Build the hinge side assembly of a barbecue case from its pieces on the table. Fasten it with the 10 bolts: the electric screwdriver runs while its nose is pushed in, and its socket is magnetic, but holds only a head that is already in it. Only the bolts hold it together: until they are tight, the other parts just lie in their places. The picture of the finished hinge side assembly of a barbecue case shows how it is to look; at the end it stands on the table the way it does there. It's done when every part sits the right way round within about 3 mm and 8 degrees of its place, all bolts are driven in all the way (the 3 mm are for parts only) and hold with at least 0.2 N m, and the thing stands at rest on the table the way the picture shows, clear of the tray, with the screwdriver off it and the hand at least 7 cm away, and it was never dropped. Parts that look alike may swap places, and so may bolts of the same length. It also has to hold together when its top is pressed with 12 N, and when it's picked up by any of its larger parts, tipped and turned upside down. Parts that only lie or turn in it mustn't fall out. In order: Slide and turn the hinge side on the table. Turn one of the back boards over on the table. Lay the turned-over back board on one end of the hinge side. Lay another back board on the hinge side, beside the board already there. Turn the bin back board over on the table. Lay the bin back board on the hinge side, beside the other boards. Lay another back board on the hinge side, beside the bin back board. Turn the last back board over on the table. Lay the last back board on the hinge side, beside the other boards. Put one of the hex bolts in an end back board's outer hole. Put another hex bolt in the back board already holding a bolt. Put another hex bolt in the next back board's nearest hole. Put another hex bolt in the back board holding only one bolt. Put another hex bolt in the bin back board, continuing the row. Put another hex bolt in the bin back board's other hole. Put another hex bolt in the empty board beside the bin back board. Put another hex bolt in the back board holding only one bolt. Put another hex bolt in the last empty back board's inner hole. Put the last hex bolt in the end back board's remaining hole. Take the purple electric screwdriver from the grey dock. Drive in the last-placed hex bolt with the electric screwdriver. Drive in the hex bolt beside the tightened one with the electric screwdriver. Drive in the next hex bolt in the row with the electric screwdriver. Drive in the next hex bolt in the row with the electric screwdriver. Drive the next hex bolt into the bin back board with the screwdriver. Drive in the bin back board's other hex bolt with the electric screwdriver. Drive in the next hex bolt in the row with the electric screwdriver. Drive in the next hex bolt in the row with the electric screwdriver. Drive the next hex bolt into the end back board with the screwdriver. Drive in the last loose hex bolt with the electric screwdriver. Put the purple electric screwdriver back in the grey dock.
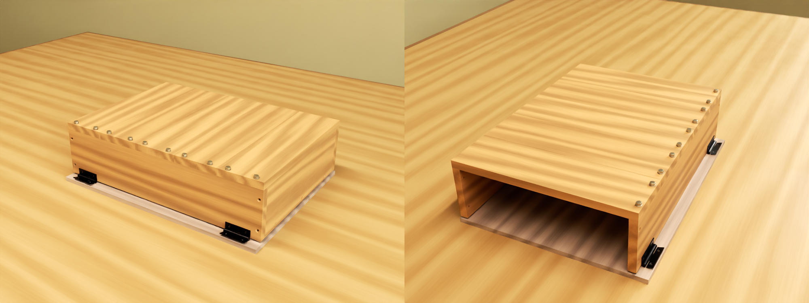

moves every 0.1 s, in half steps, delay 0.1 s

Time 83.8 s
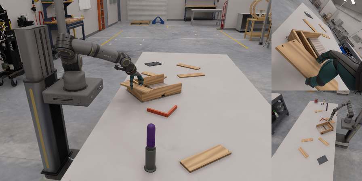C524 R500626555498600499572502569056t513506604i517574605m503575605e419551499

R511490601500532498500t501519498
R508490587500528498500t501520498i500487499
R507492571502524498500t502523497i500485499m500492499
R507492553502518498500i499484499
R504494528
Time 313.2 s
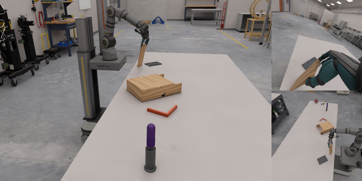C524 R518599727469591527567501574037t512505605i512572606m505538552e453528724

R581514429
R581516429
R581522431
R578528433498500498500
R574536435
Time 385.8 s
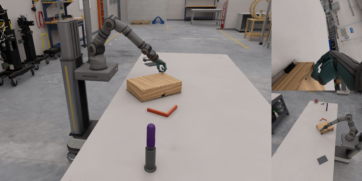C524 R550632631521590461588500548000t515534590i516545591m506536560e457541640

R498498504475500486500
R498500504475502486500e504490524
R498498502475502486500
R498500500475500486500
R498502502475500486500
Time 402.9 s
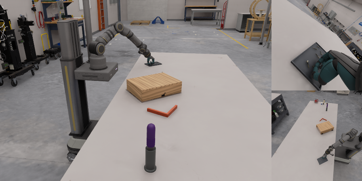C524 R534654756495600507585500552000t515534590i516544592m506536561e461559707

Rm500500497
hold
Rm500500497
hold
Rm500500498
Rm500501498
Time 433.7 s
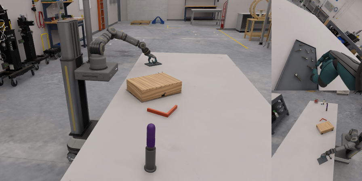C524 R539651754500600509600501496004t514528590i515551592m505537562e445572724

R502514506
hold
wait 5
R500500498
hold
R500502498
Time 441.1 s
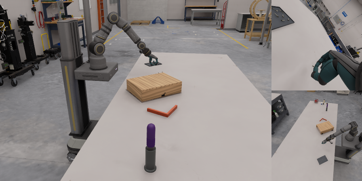C524 R538638696506599490597496524000t515534590i516545591m506537557e455538685

R499480388490484497500
R499482386490484497500
R500482384490484497500
R500480384490484497500
R500478384490484497500
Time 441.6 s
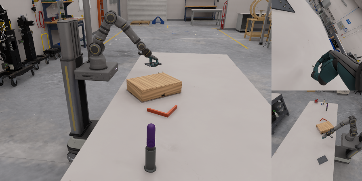C524 R538634671511598482593497537000t515534590i516545591m506537558e454534662

R500478384490484497500
R502478382490484497500
R502478384490486497500
R499478386490486495500
R501480394492486495500
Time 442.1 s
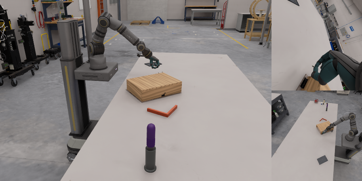C524 R538629645515596476587498549000t515534590i516545591m506537558e447537638

R500486402492486497500
R501492416492488497500
R499498430494490498500
R499508452496494498500
R498520474
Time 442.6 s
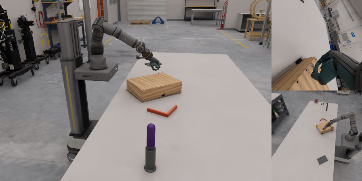C524 R537627625520594472582499557000t515534590i516545591m506537558e439545622

R501520490498500500500
R500512498
hold
hold
hold
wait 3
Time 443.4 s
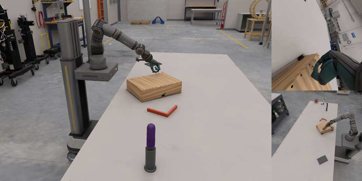C524 R537629623521594471582500558000t515534590i516545591m506537558e439547620

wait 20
R500500500t500500501
R500504502502500502500
R502508504504500502500
R502510504504500502500m500500501
R502508502
R500506500
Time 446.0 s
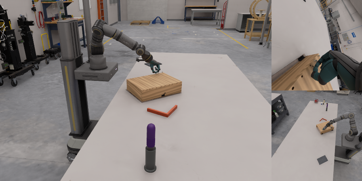C524 R537631624520594473582500558000t515534591i516545591m506537558e440548619

R500504500m500500501
R500504500t500500499
hold
R500502502
Ri500500501m500500501
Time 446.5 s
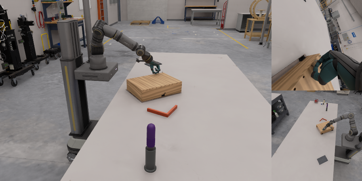C524 R537632624519594473582500558000t515534590i516545591m506537559e440548619

hold
R500500500
R498500500498500500500
R498500500494500496500
R500500502488500493500
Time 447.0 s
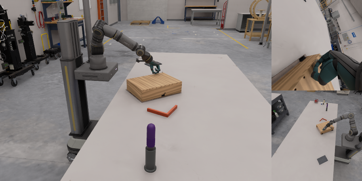C524 R537632624519594473582500558000t515534590i516545592m506536560e441548619

R500498502485500489500
R500498504481500487500
R498500504479500485500
R498500504479500485500
R498500504479500485500
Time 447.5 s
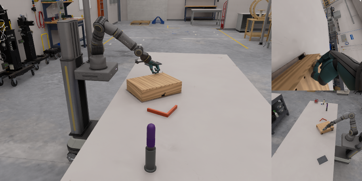C524 R537632624527588462582500558000t515534590i516545592m506537560e442542626

R498500504477500484500
R498500502477500484500
R500498502477500484500
R500498502477500484500
R498500502477500482500
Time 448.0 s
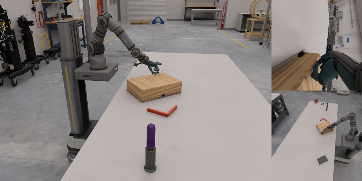C524 R537632624537577448582500558000t515534590i516545592m506537560e447536639

R498500502477500482500
R498502502477500484500
R498502502477500484500
R496502502477500484500
R498502500477502484500
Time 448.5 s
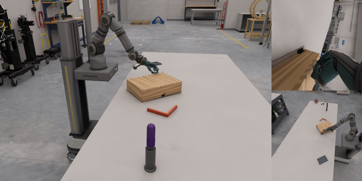C524 R537631625546561435581500558000t515534590i516545592m506537560e451536645

R498502502479500485500
R500502502481500485500
R498502502483500487500
R498502502485500489500
R498502500488500493500
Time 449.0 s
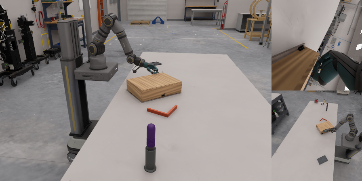C524 R537631625552544427581500558000t515534590i516545592m506537560e455538645

R500500500492500493500
hold
hold
hold
hold
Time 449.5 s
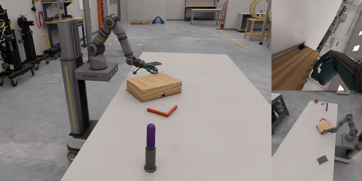C524 R536631625554537424582500558000t515534590i516545592m506537560e457540644

hold
hold
hold
hold
Rt500499501i500501500m500500501
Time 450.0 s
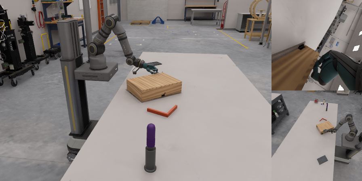C524 R536631625554537424582500558000t515534590i516545592m506537560e457540644

Rt500495501i499506500m500500502
Rt500494501
hold
hold
hold
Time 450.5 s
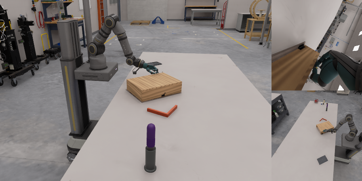C524 R536631625554537424582500558002t515529591i515551592m506536562e457540644

hold
R498496506504500504500
R491492513511500509500
R491486513519500513500
R496484506525500518500
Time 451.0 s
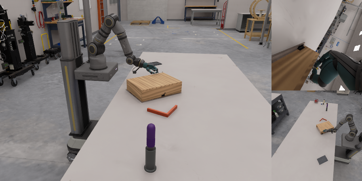C524 R536631626553540425581500558003t515528591i515551592m506536562e456538645

R502484498529500522500
R504484496531500522500
R502484496533500522500
R502484496531500522500
R502486494529500522500
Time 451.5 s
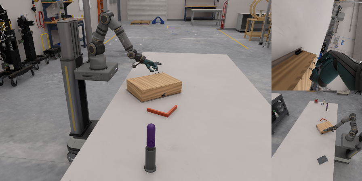C524 R535628627546563437581499558003t515528591i515551592m506536562e448533648

R502486494525500520500e472504464
R502490494519500515500
hold
hold
hold
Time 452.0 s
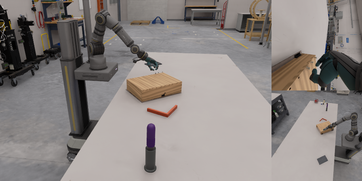C524 R535626626536578449582500558003t515528591i515551592m506536562e442533642

hold
hold
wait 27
R501500510
R502504534504496504500
R504508562507494509500
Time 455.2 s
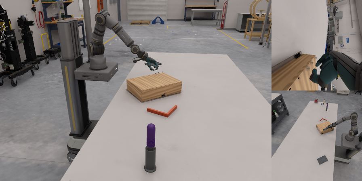C524 R535626627536578449581500558003t515528591i515551592m506536562e442533642

R506510587511490513500
R507512603513488515500
R509512611513488515500
R509514615513488517500
R509514615513488517500
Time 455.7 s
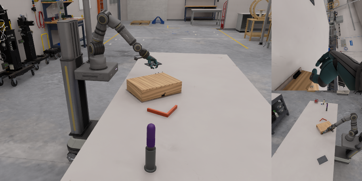C524 R537628646532585458577502564003t515528591i515551592m506536562e446533646

R507516615515486517500
R507516615515486515500
R509516615513488515500
R509516615513488515500
R509516613513488517500
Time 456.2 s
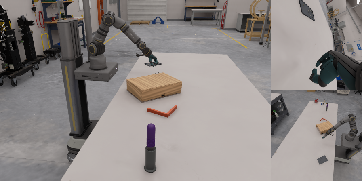C524 R538632673525592470570505571003t515528591i515551592m506536562e453535651

R509514611515486517500
R509514613515486515500
R509514615515488515500
R507514615513488515500
R507514613513488515500
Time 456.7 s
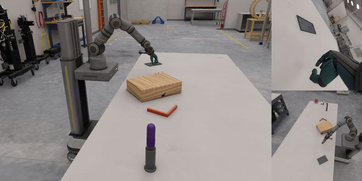C524 R540636699515597482562505579003t515528591i515551592m506536562e464541655

R507514611515486515500
R507514613515488515500
R507514613515488515500
R507514611513488515500
R507514605513488515500
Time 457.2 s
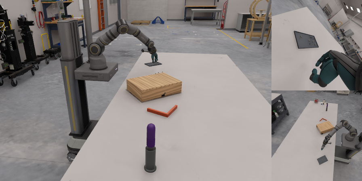C524 R541639725504600493553504585003t515528591i515551592m506536562e475552662

R508514597513488513500
R507512585511490511500
R505510572509492509500
R504506556508494507500
hold
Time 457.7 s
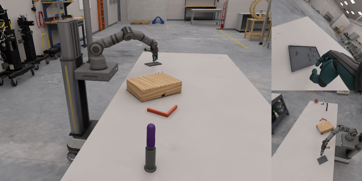C524 R543642747493600502546502589003t515528591i515551592m506537562e483566672

R501498510
hold
hold
hold
hold
B500504500
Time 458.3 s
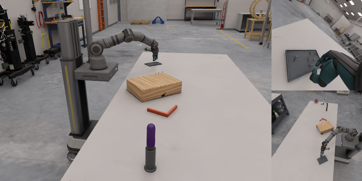C524 R543643751492600504544500590003t515528591i515551592m506537562e484569675

B500515500
B500531500
B500542500
B500543500
R500500500 B500534500
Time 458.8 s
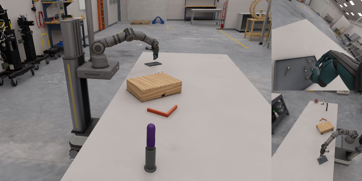C524 R546643764492600504544500590003t515528591i515551592m506537562e486569685

B500517500
hold
hold
hold
hold
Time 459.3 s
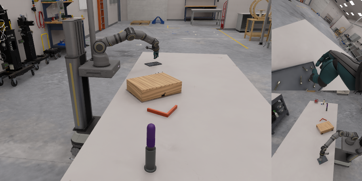C524 R547642770492600504544500590003t515528591i515551592m506537562e488569694

hold
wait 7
R500502498
R500512498
R500522496
R502528498
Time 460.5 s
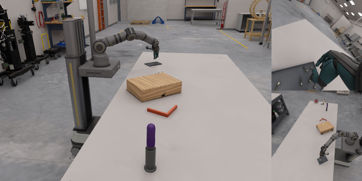C524 R547643771492600504544500590003t515528591i515551592m506537562e488570694

R502526498
hold
R500506498
hold
hold
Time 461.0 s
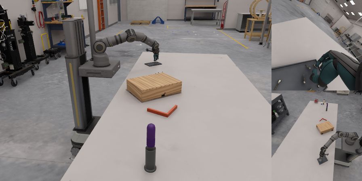C524 R547648770492600504544500590003t515528591i515551592m506537562e489573694

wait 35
R498500500
R490510503
R481520509500498500500
R483524509
R488522507
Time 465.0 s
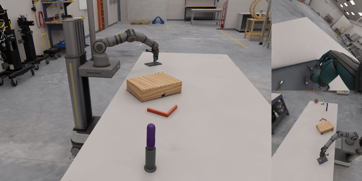C524 R546650771492600504544500590003t515528591i515551592m506537562e489573695

hold
R498504500
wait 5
R500500498
hold
hold
